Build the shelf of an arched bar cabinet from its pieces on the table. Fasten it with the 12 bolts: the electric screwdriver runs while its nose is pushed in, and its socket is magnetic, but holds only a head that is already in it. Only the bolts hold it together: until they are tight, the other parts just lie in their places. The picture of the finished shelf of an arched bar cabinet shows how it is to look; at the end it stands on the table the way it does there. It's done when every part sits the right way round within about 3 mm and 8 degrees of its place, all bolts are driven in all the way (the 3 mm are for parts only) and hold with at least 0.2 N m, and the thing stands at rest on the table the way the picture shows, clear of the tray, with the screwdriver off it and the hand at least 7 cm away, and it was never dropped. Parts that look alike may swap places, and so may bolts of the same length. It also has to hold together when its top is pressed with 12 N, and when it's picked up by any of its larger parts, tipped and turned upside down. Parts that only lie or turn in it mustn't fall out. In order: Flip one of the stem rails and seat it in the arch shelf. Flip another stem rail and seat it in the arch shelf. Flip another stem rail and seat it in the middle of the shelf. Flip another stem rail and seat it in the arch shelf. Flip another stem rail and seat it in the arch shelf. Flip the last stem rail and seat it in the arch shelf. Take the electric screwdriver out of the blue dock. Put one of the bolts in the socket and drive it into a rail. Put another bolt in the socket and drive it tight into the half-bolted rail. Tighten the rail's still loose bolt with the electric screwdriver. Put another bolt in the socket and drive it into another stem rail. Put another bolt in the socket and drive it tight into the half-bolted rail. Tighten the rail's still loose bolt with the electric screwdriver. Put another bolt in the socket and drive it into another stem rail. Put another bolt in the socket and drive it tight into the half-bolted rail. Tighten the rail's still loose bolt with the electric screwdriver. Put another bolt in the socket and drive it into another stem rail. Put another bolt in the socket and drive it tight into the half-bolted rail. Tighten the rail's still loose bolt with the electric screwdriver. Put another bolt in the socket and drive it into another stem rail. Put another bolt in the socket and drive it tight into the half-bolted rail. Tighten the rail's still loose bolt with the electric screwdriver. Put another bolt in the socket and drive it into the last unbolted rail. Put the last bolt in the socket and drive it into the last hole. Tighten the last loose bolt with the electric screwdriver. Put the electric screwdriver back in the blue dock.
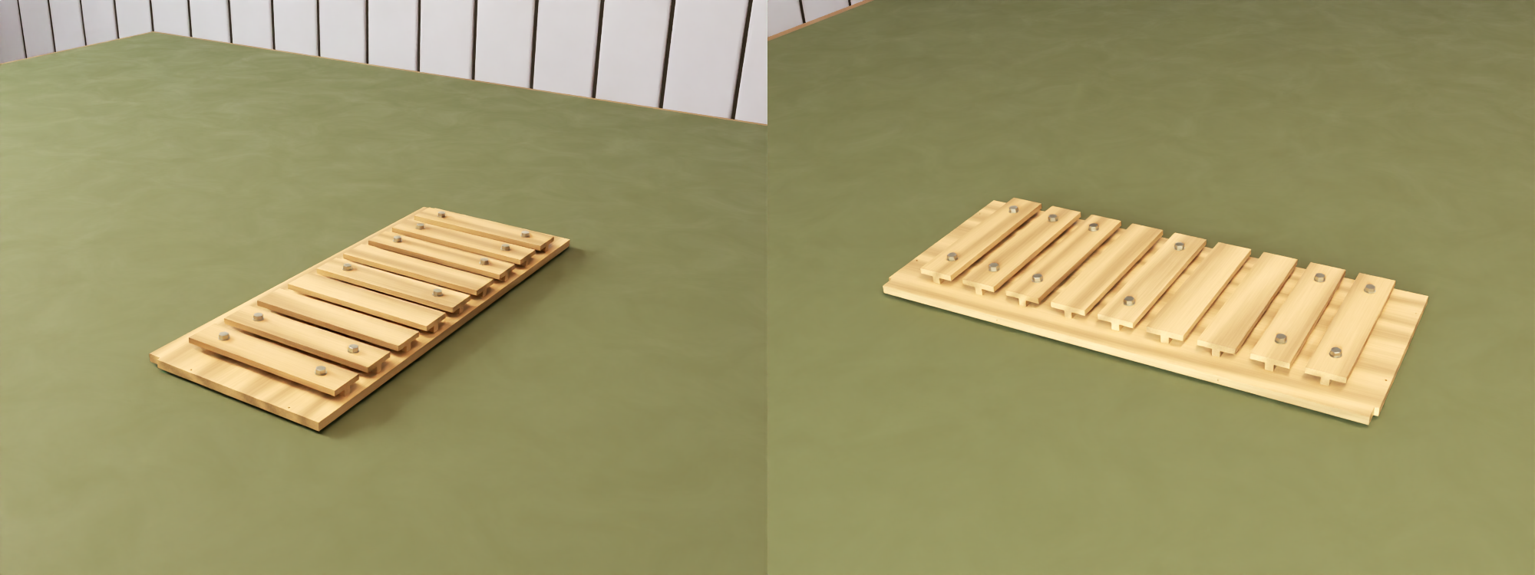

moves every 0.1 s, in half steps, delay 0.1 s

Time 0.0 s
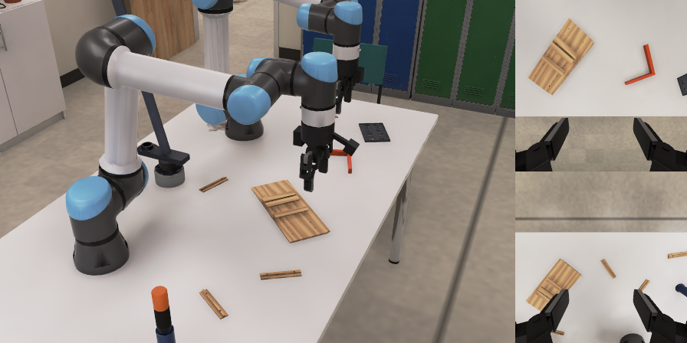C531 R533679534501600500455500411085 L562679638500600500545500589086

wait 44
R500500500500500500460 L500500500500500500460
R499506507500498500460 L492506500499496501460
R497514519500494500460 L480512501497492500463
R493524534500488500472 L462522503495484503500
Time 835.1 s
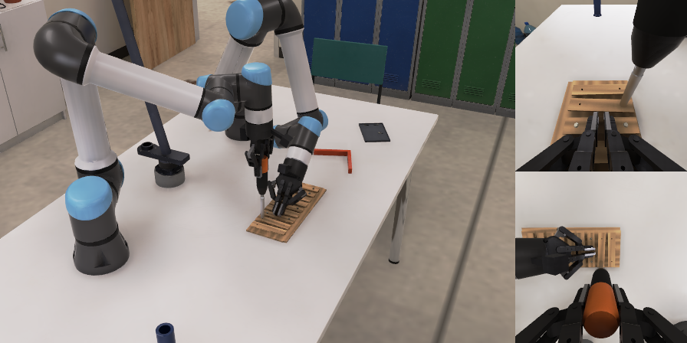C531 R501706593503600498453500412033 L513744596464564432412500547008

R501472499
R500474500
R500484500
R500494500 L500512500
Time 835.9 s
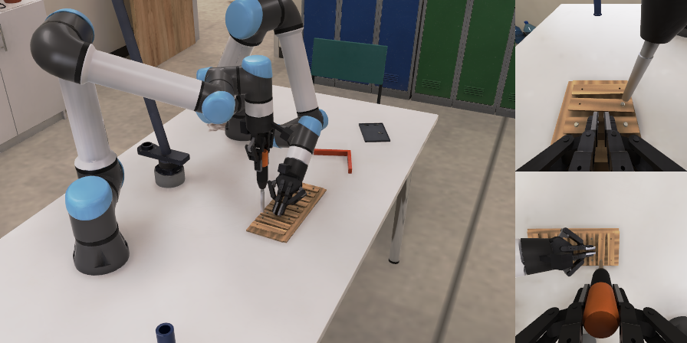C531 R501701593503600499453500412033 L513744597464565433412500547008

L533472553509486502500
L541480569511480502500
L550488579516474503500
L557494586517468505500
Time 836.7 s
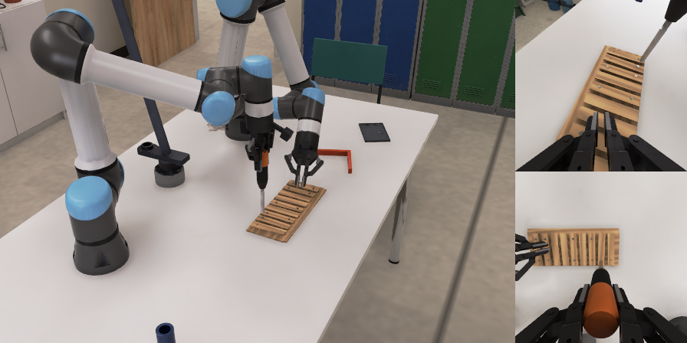C531 R501701593503600499453500412033 L533738627484574435401489511008

L557498592519460506500
L558500595517460508500
L558500595517460508500
L558500595519460509500
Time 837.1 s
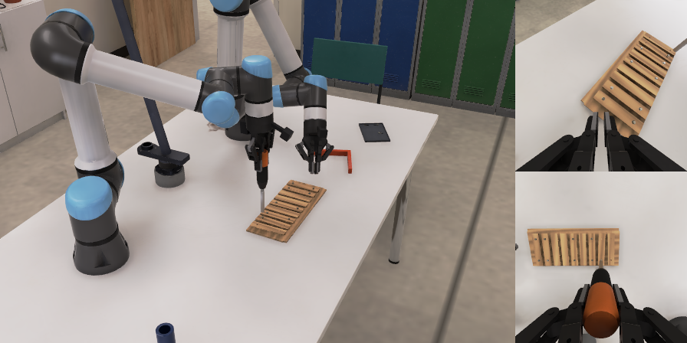C531 R501701593503600499453500412033 L545737647498581442403484481008

L558502595518460510500
L558502595518460510500
L560500594516460509500
L560498592516462509500
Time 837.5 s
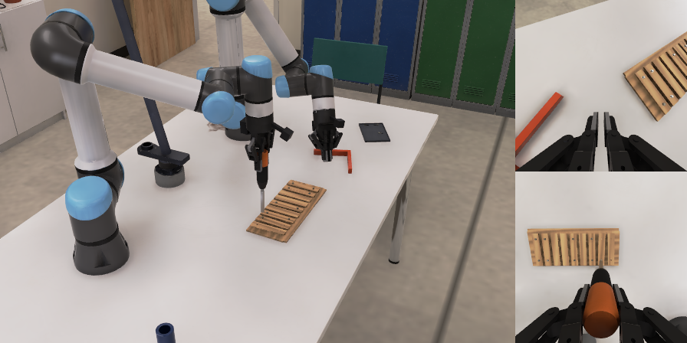C531 R501701593503600499453500412033 L558737667507588452415481452008

L560500594516462509500
L559500596515462511500
L558498595515464511500
L559496590515466511500
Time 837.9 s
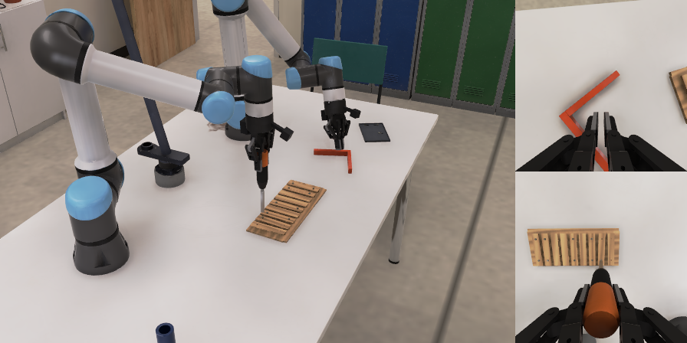C531 R501701593503600499453500412033 L571737687512592464433481428008

L559496590516466512500
L556500590515466511500
L556502593515468511500
L556502593515470511500
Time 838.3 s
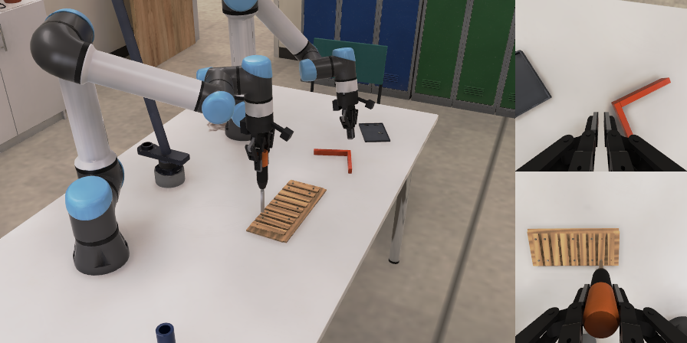C531 R501701593503600499453500412033 L583737706512596476455484412008

L558500595513472509500
L558500595513472509500
L559500593513472512500
L557502589513474512500
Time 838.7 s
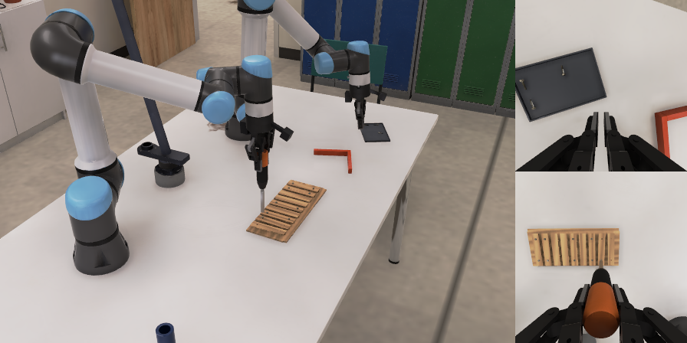C531 R501701593503600499453500412033 L595737726508599487476489404008

L556506585513476509500
L551510578512478508500
L540516560509484505500
L528520547507490504500
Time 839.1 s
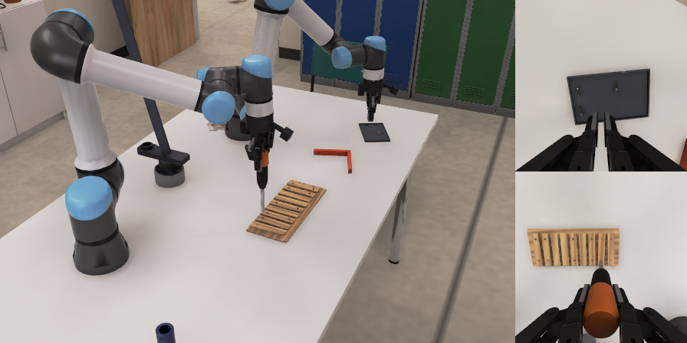C531 R501701593503600499453500412033 L607738744502600496494496400008

L516518527506494503500
L506516511
L503510503
hold
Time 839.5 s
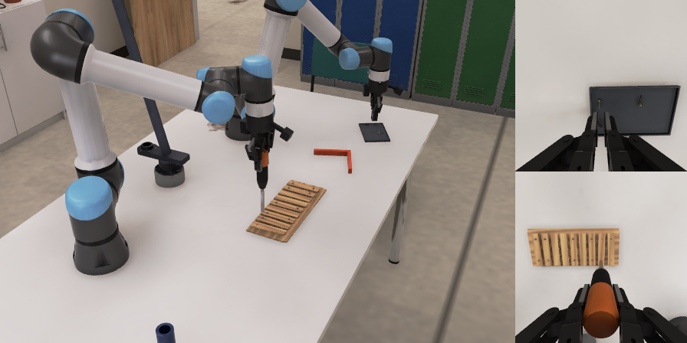C531 R501701593503600499453500412033 L611742751499600500500500400008

hold
hold
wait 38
L500502500
L500506503
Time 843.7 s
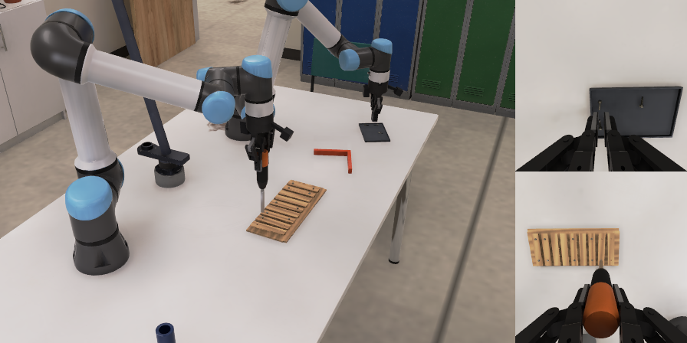C531 R501701593503600499453500412033 L612743751500600500499500400008

L500512503500498500500
L501518501
L501520501
L500518500
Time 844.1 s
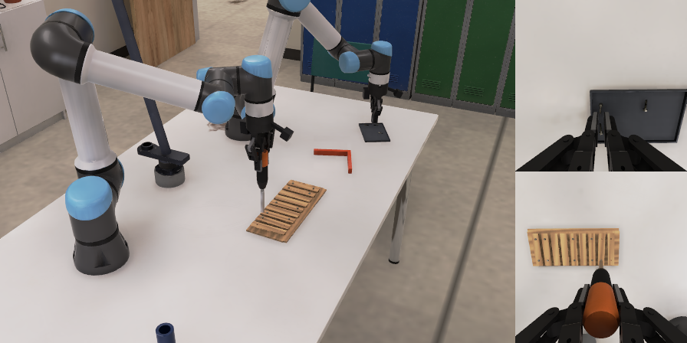C531 R501701593503600499453500412033 L612746751500600500500500400008

L500512500
L500508497
L500504497
L500506494
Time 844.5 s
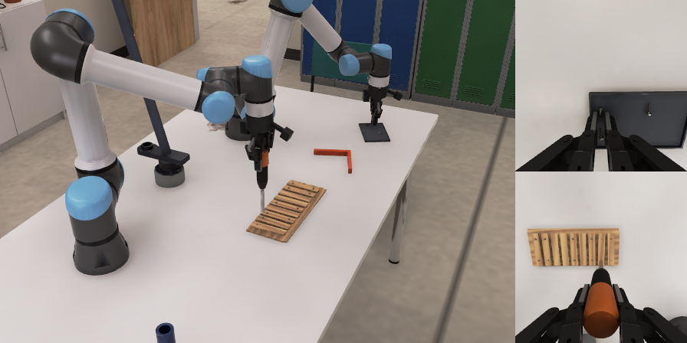C531 R501701593503600499453500412033 L612747751500600500500500400009

hold
L498506493
L498504493
hold
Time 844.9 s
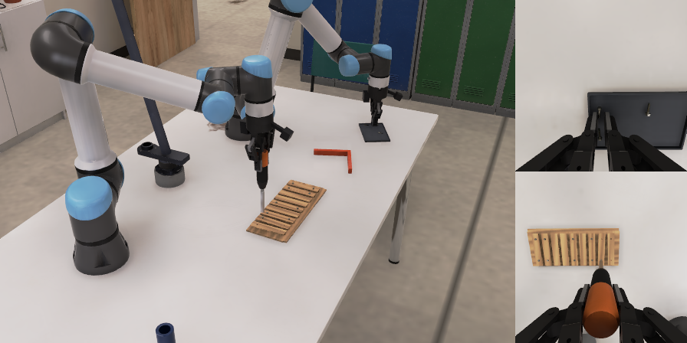C531 R501701593503600499453500412033 L612748750500600500500500400008

L501500499
L501500499
hold
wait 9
L503500500
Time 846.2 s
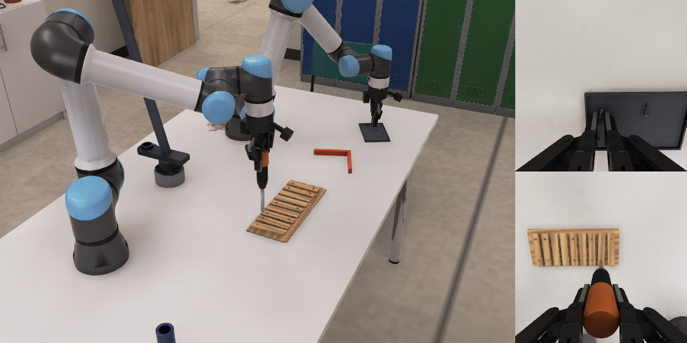C531 R501701593503600499453500412033 L612748750500600500500500400008

L504500501
L506500500
L504500501
L502500504
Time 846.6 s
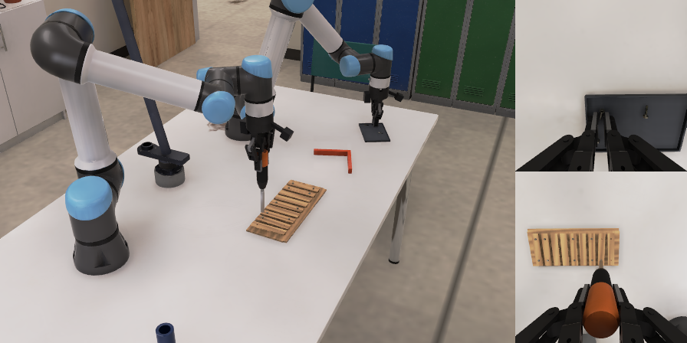C531 R501701593503600499453500412033 L613748750500600500500500400008

L500502506
hold
hold
L500502500500500500492
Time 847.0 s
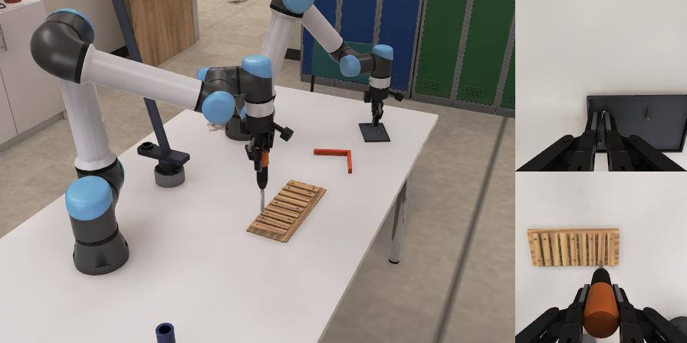C531 R501701593503600499453500412033 L613748750500600500500500400008

hold
hold
hold
hold
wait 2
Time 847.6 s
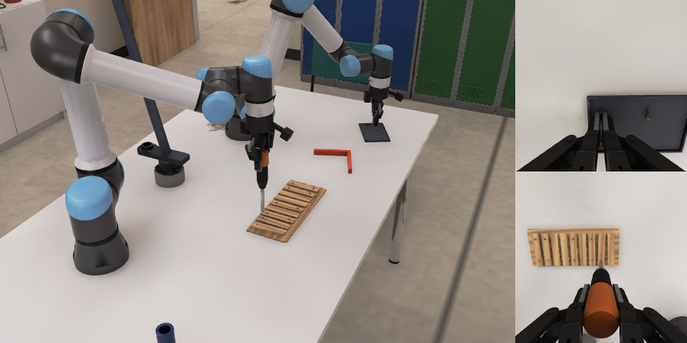C531 R501701593503600499453500412033 L613748750500600500500500400002

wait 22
R503498505501500499500 L500498500
R509498514505500497500 L500492500
R521498527510500495500 L497482497499502499500
R536496543514502491500 L492474491497506500500
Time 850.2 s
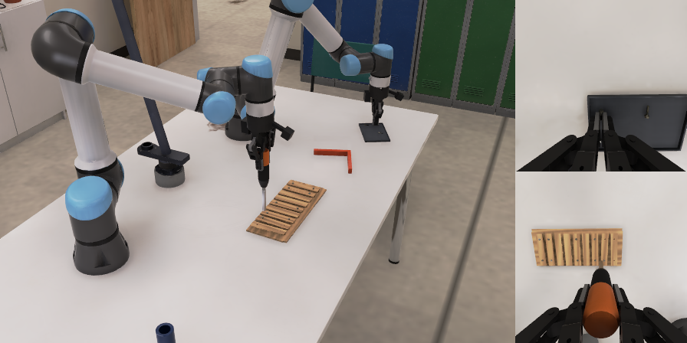C531 R502701596504600501453503412033 L613747750500600500500500400002

R546496560519502488500 L484474475493514502500
R554496572525502484500 L475476459489524503500
R557496578527502484500 L460484443485536502500
R558496576527500484500 L449492431479546500500
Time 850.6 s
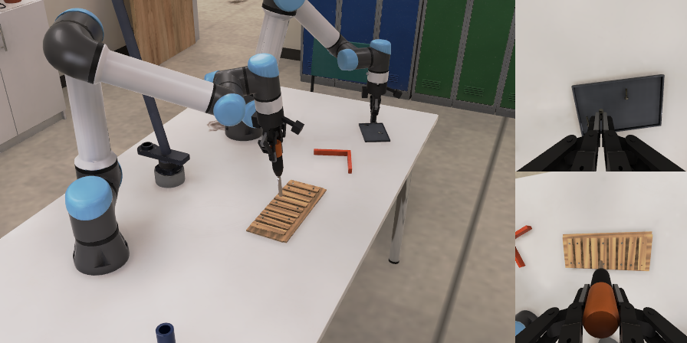C531 R513701609513598515453520414033 L608742744498600494486494401002

R561496576529500483500 L443500422476550500500
R564494576530500484500 L443502417473552500500
R561494573528498487500 L444502412473554497500
R552494565523498489500 L443502414471552493500
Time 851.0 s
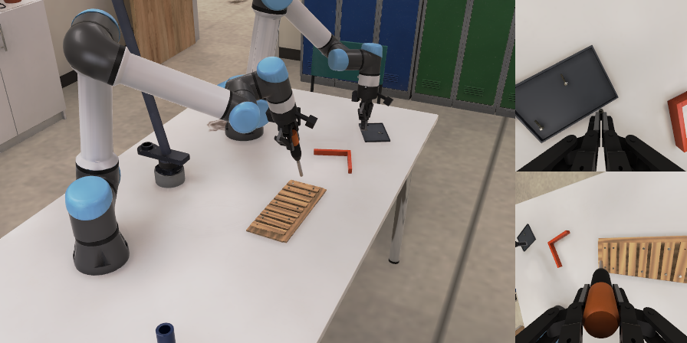C531 R526700625523591534456541420033 L596742727494597478451478416002

R540496552519498490500 L442502415471550493500
R529498534515498492500 L443500417470550492500
R517498518 L443502417470552489500
R507496507505500497500 L444502415468550488500
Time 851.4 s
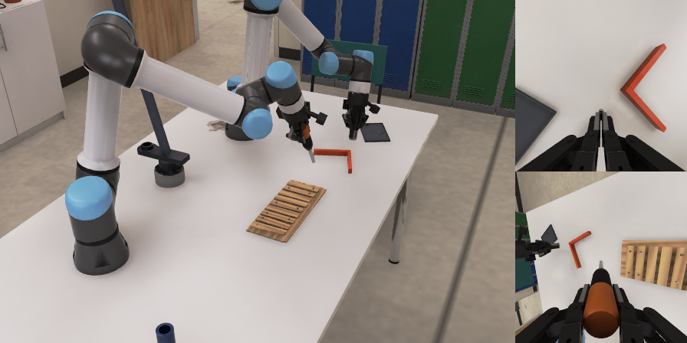C531 R534700635527585545460553425033 L583742709488592462422468446002

L442502415469550486500
L442500418468550485500
L440500420467548483500
L439500418467548483500
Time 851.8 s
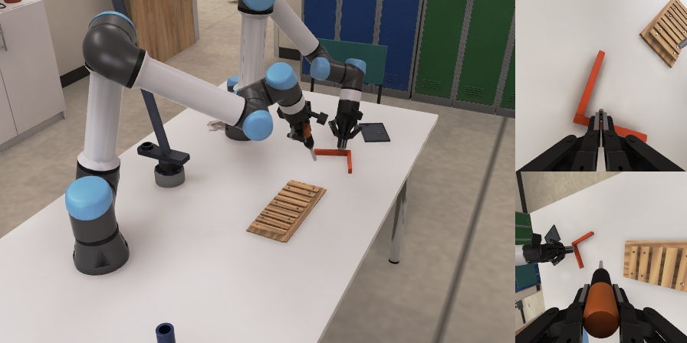C531 R534699636528584547461554426033 L571742691481583448406470486002

L439500418466546481500
L440500417465548479500
L446498422466544481500
L449494428469540483500
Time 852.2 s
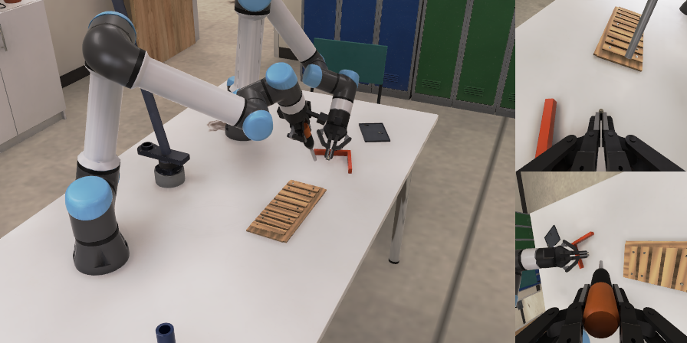C531 R535699636528584546461554426033 L557742673471573438405485526002

L457490440475530489500
L466486454483520492500
L479486470488512495500
L489486482
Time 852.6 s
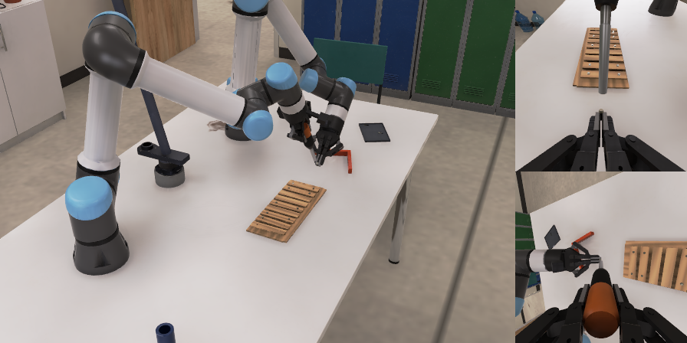C531 R535699636528584546461554426033 L549740662464566434411498546002

L497490492
hold
hold
hold
hold
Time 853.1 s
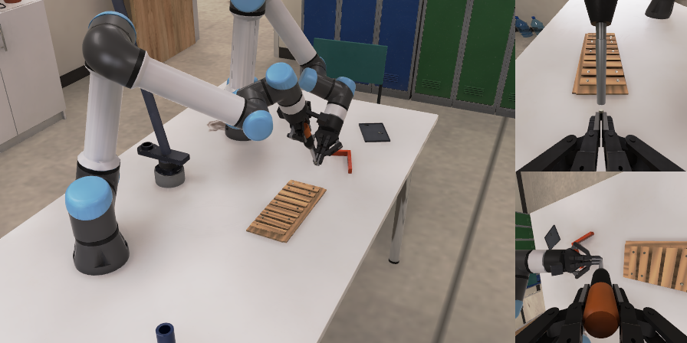C531 R535699636528584546461554426033 L548738660464565433412499547002

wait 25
L499496499
L499492499
L498488496
L497486495
L497488495
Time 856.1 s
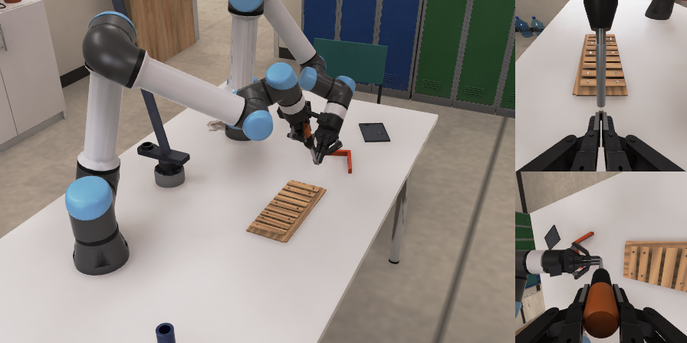C531 R535699636528584546461554426033 L547737660464565433412499547002

L497490495
L498490496
R500500500 L498490496
L498492496
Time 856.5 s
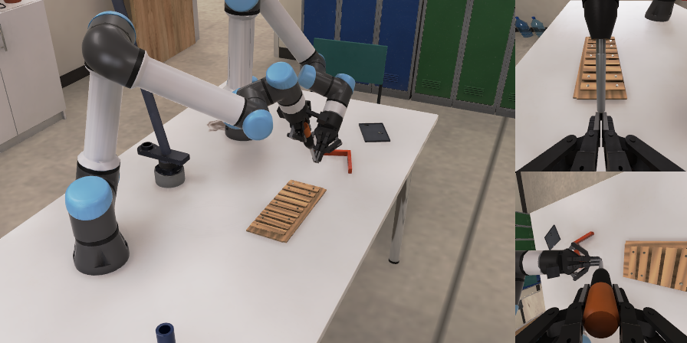C531 R534699635528584546461554425033 L547735659464565433412499547002

L498494496
L498496496
L500498497
L501500499
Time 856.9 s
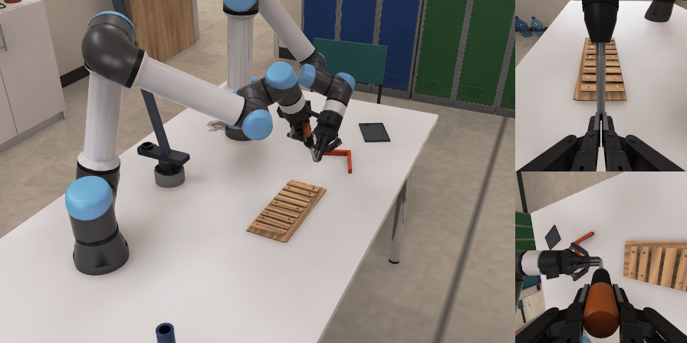C531 R534699635528584547461554426033 L547734658464565433412499547002

L501502501
L501504501
L501502501
hold
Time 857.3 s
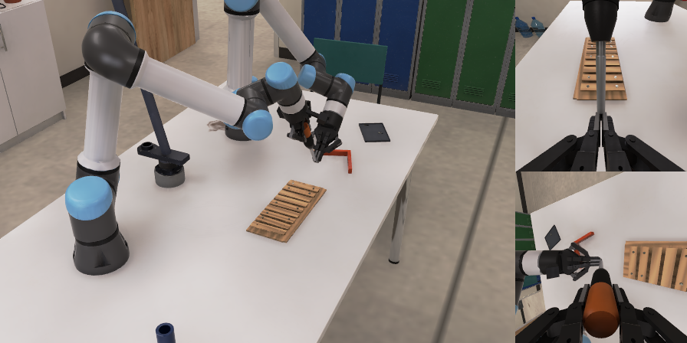C531 R534699635528584547461554426033 L547735658464565433412499547002

hold
L500500500
hold
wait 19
L500500500500500500514
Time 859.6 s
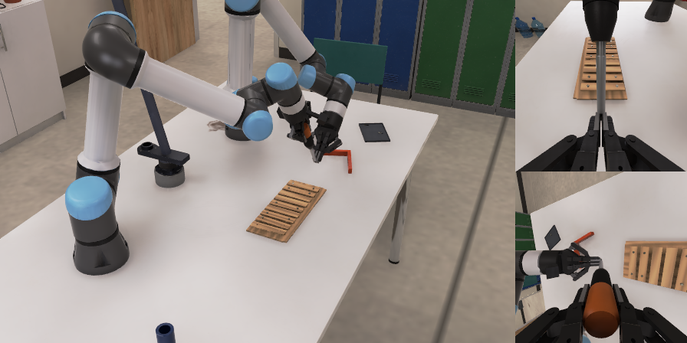C531 R535699635528584547461554426033 L547735659464565433412499547002

L500500500500500500508
hold
hold
hold
